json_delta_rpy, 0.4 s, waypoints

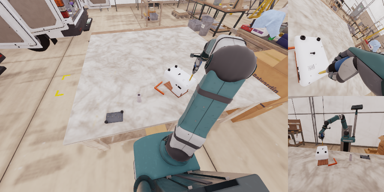R 547 -336 328, -9 -1 -100, 85 -52 -7, 28, tips 15 26 124, 24 69 125, 7 69 124. Base. Camera 12 161 802, 59 -10 -80, -17 -99 0

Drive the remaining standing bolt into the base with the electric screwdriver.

{"arm": {"position": {"x": 0.0, "y": 1.3, "z": -5.7}, "rotation": {"roll": 0.1, "pitch": 0.3, "yaw": -0.1}, "grip": 0.13, "thumb": {"thumb_x": 3.1, "thumb_y": 28.6, "thumb_z": -10.2}, "index": {"index_x": -1.9, "index_y": -12.5, "index_z": -3.3}, "middle": {"middle_x": -0.4, "middle_y": -11.9, "middle_z": -4.2}}}
